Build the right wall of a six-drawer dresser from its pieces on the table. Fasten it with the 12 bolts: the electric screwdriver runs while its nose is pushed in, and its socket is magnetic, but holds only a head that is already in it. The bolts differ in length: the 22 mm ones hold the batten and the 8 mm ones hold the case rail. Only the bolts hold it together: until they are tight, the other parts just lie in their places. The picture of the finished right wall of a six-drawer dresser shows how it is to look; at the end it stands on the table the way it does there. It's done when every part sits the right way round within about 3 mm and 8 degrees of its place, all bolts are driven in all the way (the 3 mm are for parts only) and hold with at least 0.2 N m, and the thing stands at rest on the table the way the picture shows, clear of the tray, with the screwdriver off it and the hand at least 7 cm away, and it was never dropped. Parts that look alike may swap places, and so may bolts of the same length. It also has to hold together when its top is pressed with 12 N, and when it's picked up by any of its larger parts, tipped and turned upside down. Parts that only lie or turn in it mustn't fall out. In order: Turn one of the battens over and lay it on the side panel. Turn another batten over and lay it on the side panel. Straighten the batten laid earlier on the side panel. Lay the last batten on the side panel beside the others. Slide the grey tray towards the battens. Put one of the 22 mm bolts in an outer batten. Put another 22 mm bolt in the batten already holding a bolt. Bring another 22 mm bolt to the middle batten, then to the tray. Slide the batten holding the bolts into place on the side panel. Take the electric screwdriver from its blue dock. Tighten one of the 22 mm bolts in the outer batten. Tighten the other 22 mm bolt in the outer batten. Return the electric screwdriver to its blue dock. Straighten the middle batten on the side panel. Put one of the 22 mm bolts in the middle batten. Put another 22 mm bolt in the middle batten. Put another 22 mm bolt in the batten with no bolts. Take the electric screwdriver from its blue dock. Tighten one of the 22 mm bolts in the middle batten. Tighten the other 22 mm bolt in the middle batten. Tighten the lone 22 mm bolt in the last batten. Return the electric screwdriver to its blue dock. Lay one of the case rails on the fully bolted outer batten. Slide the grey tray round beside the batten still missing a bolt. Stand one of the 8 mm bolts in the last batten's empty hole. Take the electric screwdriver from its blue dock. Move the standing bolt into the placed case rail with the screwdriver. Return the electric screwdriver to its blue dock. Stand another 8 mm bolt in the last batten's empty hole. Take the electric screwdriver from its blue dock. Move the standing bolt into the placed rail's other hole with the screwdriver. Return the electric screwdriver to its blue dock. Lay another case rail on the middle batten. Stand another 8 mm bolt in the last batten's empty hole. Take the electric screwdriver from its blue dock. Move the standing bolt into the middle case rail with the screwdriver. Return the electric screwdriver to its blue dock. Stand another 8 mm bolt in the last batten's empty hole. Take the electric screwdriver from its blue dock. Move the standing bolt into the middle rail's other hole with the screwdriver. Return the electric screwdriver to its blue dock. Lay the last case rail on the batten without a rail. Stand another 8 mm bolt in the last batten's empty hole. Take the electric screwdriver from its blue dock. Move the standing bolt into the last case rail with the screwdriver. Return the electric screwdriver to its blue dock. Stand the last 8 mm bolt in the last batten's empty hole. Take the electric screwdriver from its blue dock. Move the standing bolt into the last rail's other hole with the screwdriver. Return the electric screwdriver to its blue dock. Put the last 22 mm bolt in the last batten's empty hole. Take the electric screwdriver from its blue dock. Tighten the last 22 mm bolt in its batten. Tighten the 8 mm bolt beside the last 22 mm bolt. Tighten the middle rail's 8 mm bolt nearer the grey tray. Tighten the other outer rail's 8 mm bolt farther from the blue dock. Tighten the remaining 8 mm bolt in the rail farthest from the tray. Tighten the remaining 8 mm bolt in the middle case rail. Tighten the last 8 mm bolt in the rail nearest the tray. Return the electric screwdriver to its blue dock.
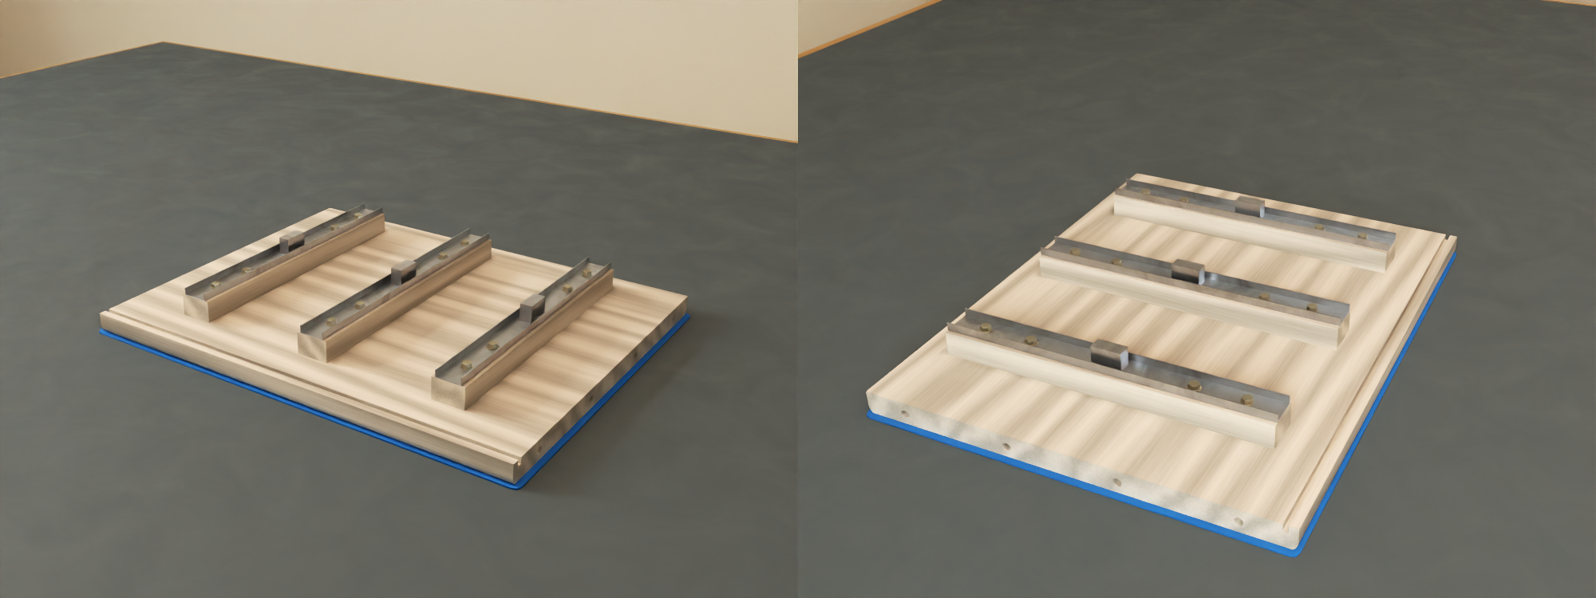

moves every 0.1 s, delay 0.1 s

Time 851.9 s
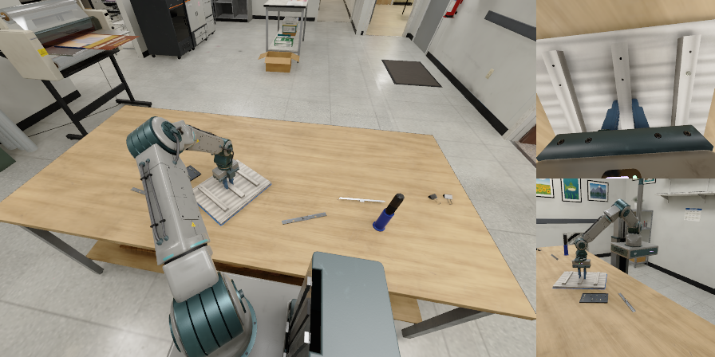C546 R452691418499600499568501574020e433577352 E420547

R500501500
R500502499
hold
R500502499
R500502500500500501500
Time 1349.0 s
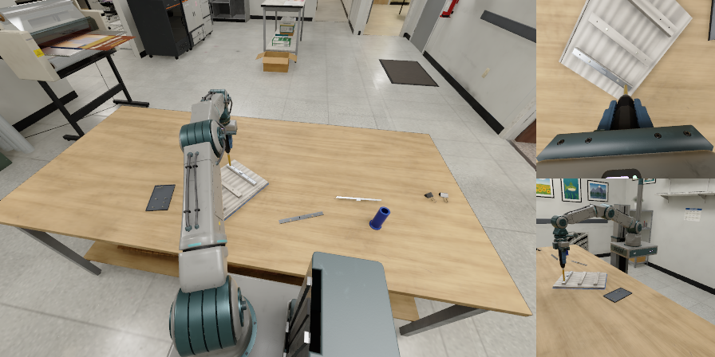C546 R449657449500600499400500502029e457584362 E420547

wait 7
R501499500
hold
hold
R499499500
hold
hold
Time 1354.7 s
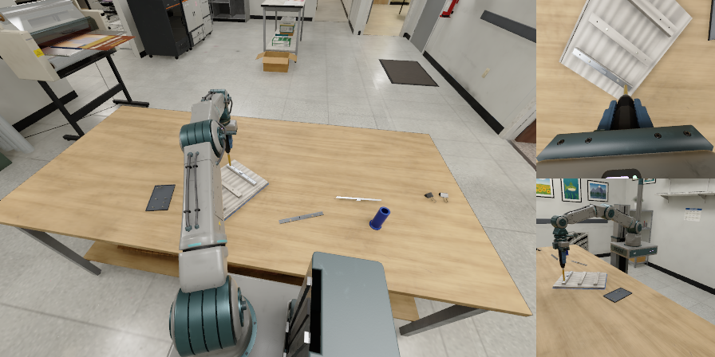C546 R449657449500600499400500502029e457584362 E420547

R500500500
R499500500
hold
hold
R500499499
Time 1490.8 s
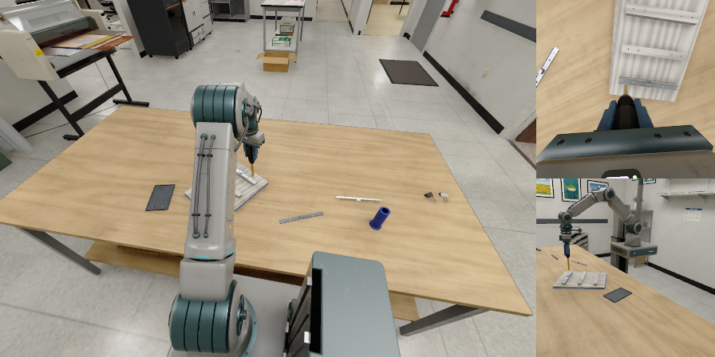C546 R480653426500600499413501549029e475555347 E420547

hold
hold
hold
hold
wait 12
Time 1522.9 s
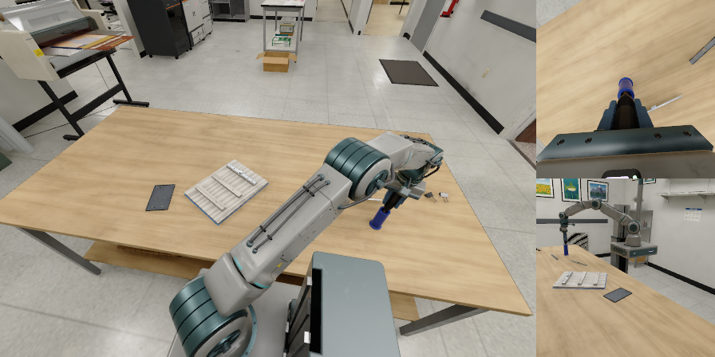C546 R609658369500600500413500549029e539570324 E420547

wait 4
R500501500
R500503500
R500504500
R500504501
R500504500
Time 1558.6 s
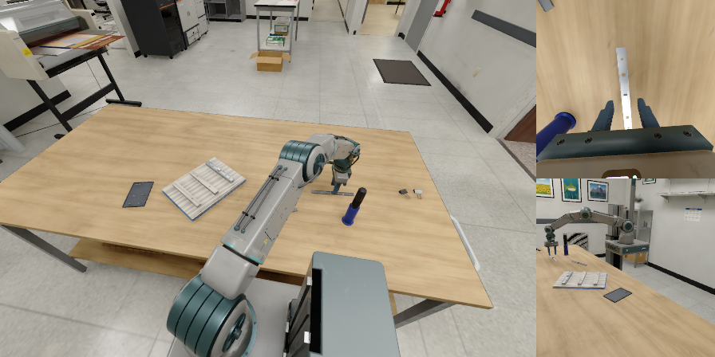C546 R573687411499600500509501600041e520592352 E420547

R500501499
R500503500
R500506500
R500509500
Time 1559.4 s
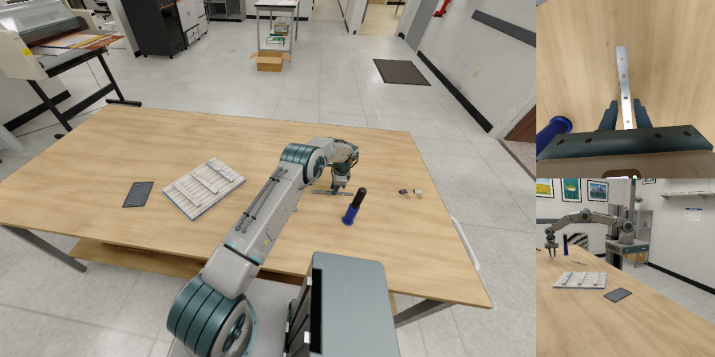C546 R573692411499600499509501600027e520595353 E420547

R500502501500500500500
R500501500
hold
hold
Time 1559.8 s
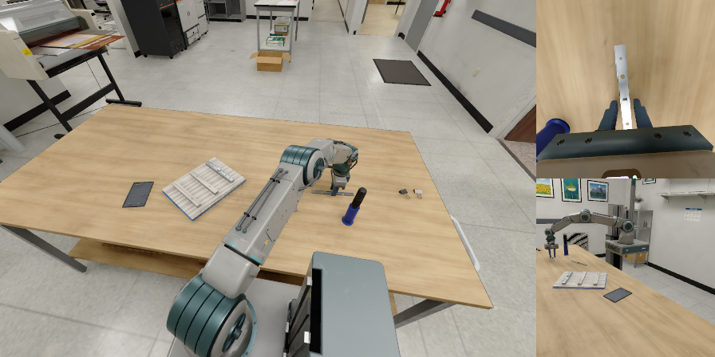C546 R573693411499600499509501600027e520596353 E420547

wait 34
R500500500500500500472
hold
hold
hold
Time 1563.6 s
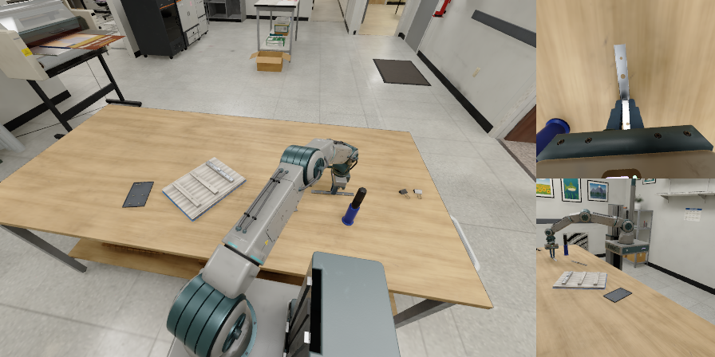C546 R573693411499600499509501600006e520596353 E420547

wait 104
R500499500
R500496500
R500492500
R499487500
R497483499
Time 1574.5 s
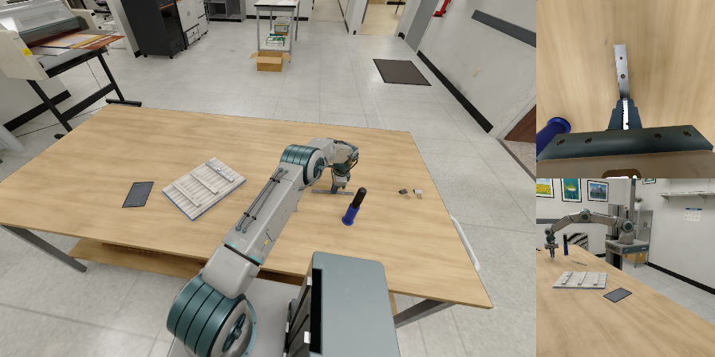C546 R573691411499600499509501600006e520594353 E420547

R490481500500502500500
R480482500500503500500
R467487501500505500500
R457491501500506500500
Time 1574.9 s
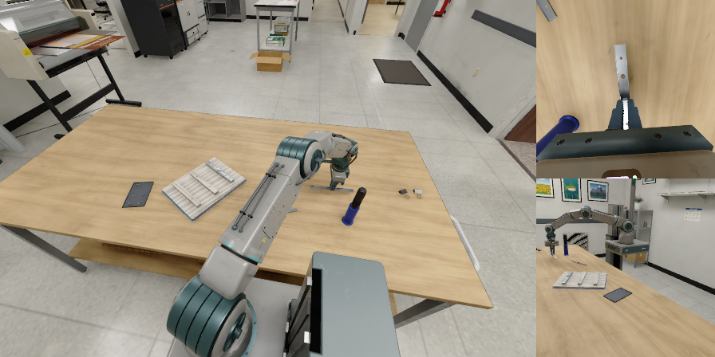C546 R568685411499600500512500599006e514584353 E420547

R449494501500507500500
R446495502500508500500
R445496502499508500500
R445497503499508500500
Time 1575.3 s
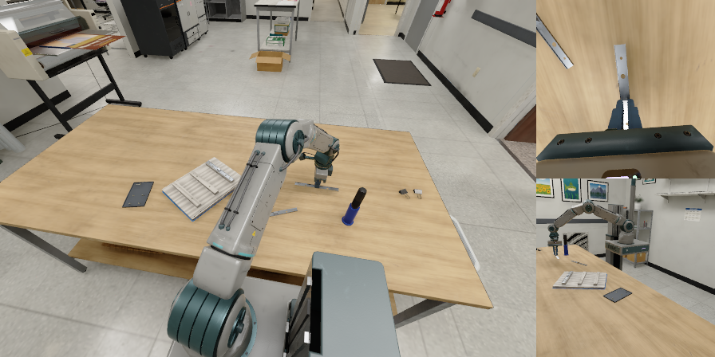C546 R550682412499600500521500598006e504576354 E420547

R444498504500508500500
R444498504500508500500
R444497502500507500500e467485498
R445496500500507501500
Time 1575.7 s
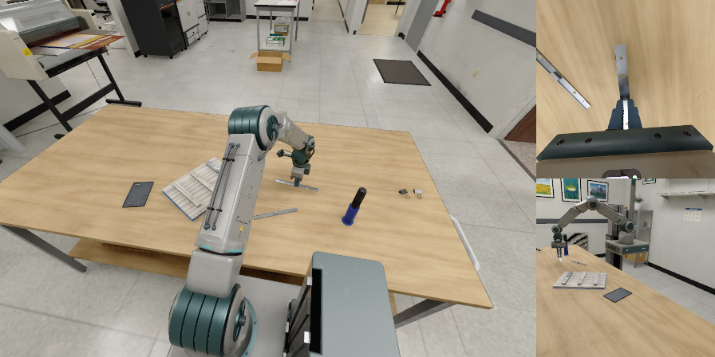C546 R525681413500600499533501594006e485567355 E420547

R445495501500508501500
R445496502500508500500
R445497502500508500500
R445497502500508500500
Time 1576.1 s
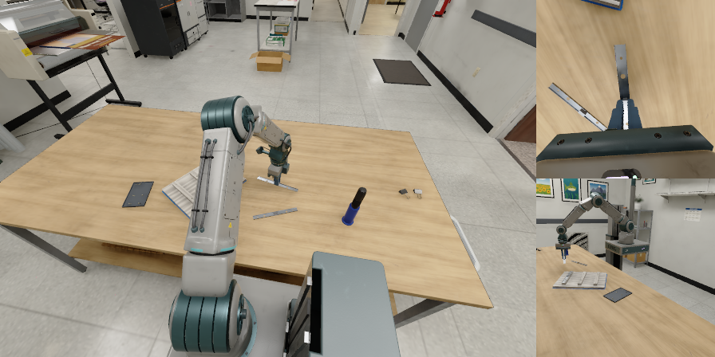C546 R503680413500600500543500590006e471563353 E420547

R444497501500508500500
R442498501499508500500
R443498501500507500500
R445498502500507500500
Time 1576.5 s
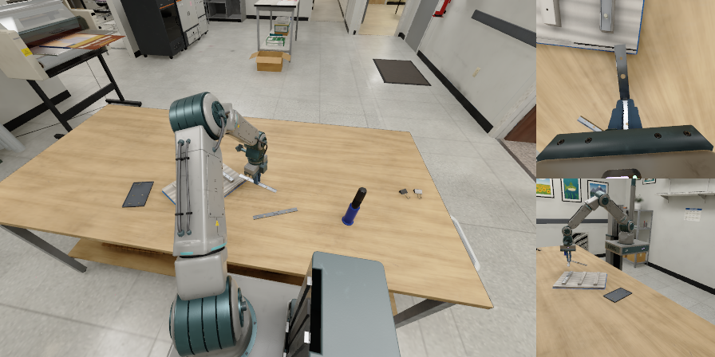C546 R480679414500600499553501585006e456562351 E420547

R446498502500508500500
R446498502500508500500e470502493
R450497502500507500500
R458497502500506500500
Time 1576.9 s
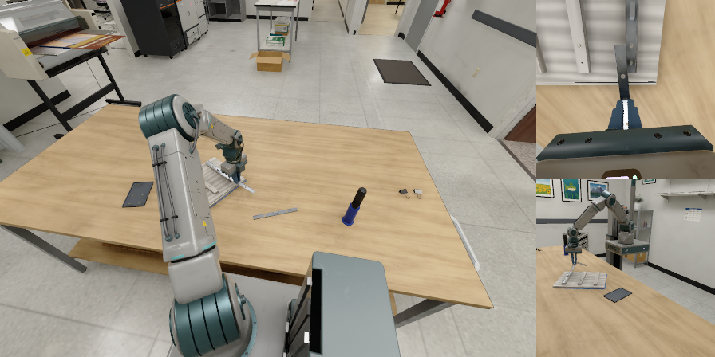C546 R458678414500600499562501578006e444562348 E420547

R469498501500505501500
R480499501
R490499500
R497499500
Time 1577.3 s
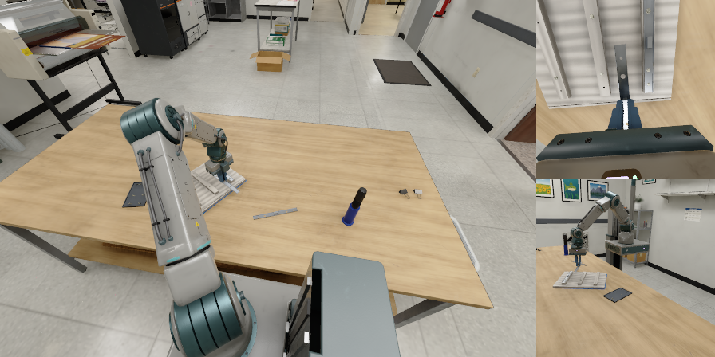C546 R446677415499600499566501575006e438563347 E420547

hold
hold
hold
R500500500500501499500
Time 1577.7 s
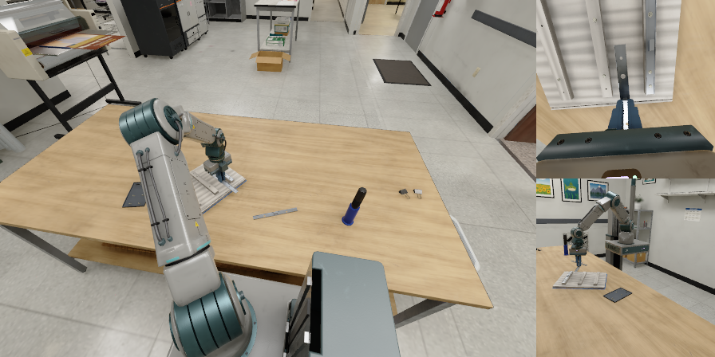C546 R446677414499600499566501575006e438563347 E420547

hold
R500500500500500500500
hold
hold
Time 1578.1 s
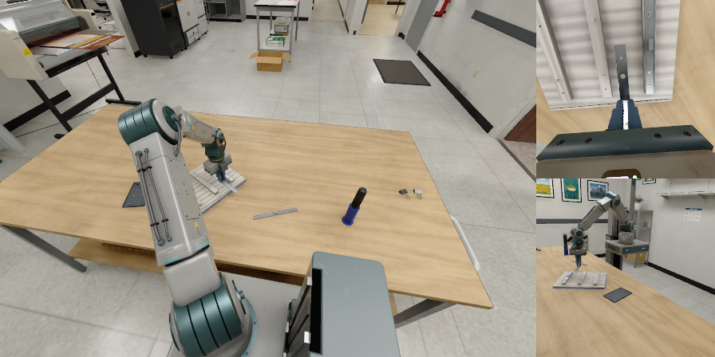C546 R446677415500600499567501575006e438563347 E420547

B507500500
B521500500
B538500500
B550500500
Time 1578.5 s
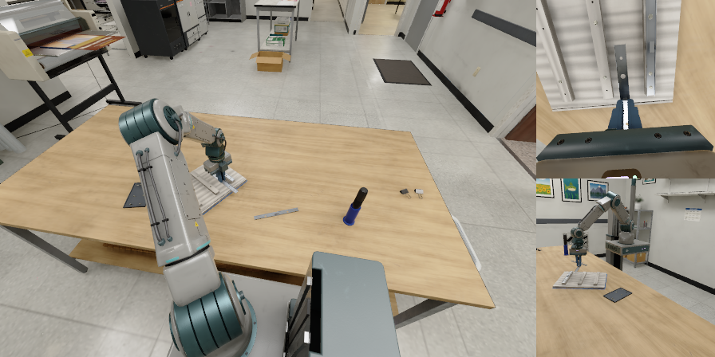C546 R446677415499600500567501575006e437563347 E420547

B554500500
B549500500
B538500500
B522500500
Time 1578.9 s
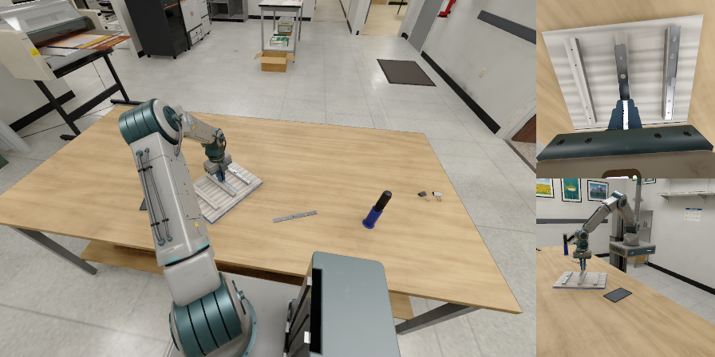C546 R446677415500600499567501575006e437564347 E420547

hold
hold
hold
hold
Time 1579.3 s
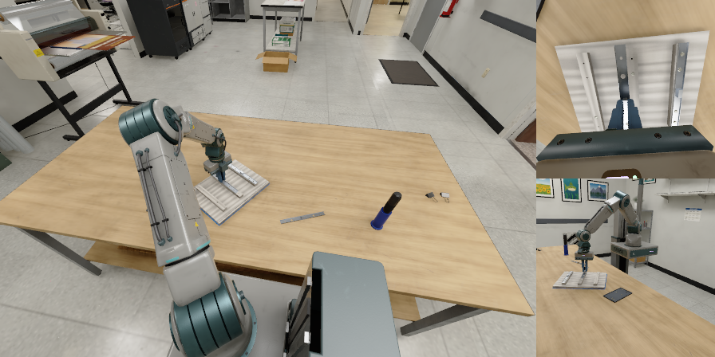C546 R446677415499600499567501575006e438563347 E420547

hold
hold
hold
hold
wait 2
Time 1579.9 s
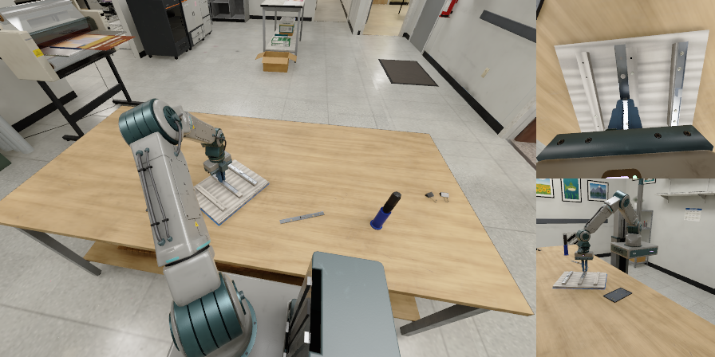C546 R446677415499600499567501575006e438563347 E420547

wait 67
R501501500
R501503501
R502504502
R503504503
R503504503
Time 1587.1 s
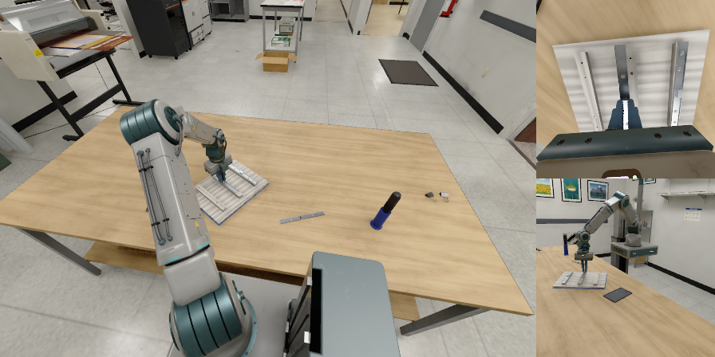C546 R447678415499600499567501575006e438564347 E420547

R503505502
R502504502
R502504503
R502503503
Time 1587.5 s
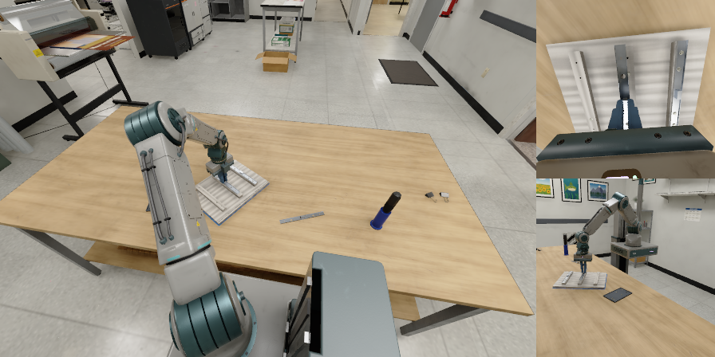C546 R448680416499600499567501575006e439566349 E420547

R502504502
R502504501
R502504501
R503504502
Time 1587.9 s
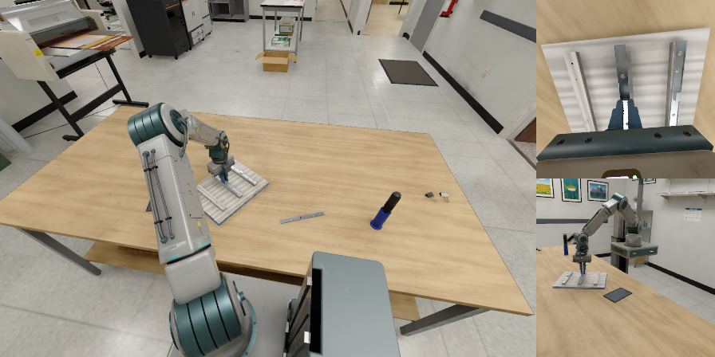C546 R448682417499600499567501575006e439567350 E420547

R503504503
R502503502
R500503501
R500503500
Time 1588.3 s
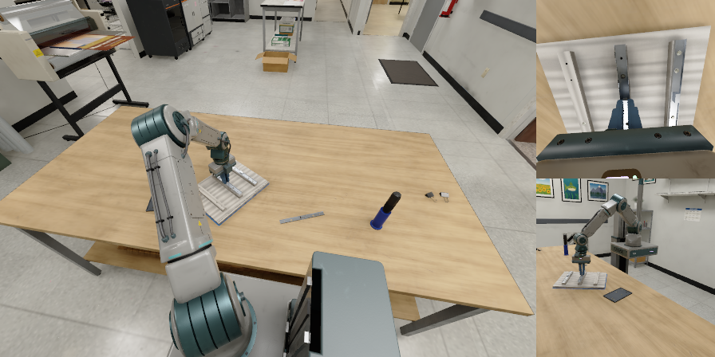C546 R449683418499600499567501575006e440569351 E420547

R500504500
R500503500
R500503499
R500502500
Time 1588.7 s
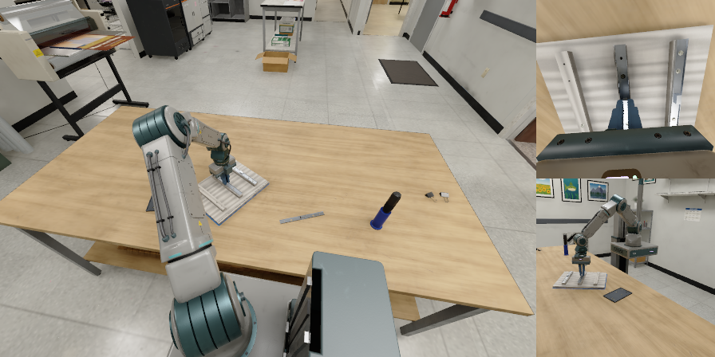C546 R449685418499600499567501575006e440570351 E420547

R500502500
hold
R500502500
R500502500
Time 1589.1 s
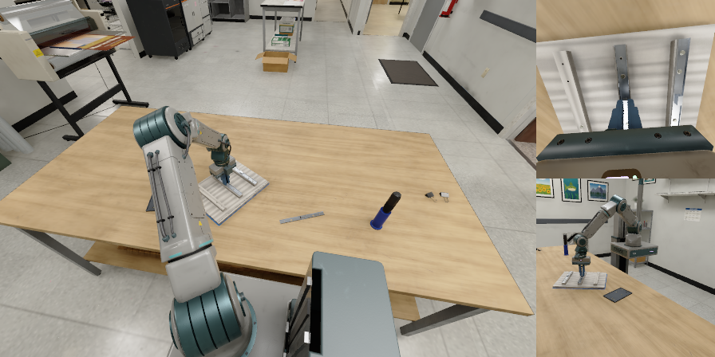C546 R449686418499600499567501575006e440570352 E420547

R500502500
R500500500
hold
hold
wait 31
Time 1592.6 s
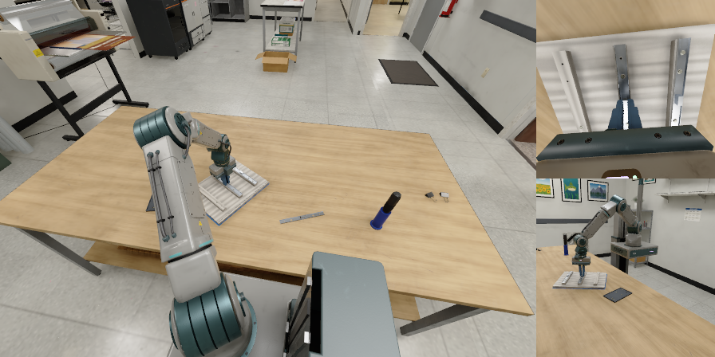C546 R449686418499600499567501575006e440570352 E420547

hold
hold
hold
hold
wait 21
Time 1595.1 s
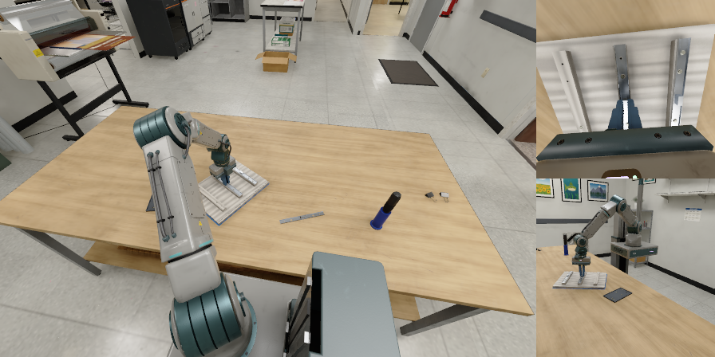C546 R449686418499600499567501575006e440570352 E420547

hold
hold
hold
hold
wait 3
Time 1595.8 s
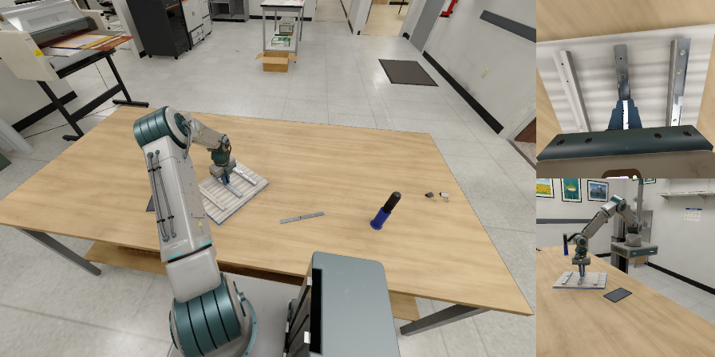C546 R449686418499600499567501575006e440570352 E420547

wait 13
R500501500
R500501501
R499502501
R500502501
R500502500
